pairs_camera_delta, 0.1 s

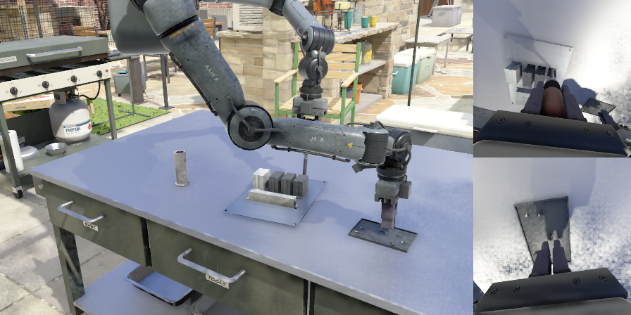R 383 163 1120, 7 94 33, 55 -31 78, 10. L 214 -58 1345, -4 97 24, 90 14 -41, 34. Base. Camera 601, -3 -93 -36

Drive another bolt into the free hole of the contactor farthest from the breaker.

R: position x=+0 y=+0 z=+0 | L: position x=+1 y=-2 z=+1 grip=-24 | base forward=+0 left=+0 turn_left=+0.0
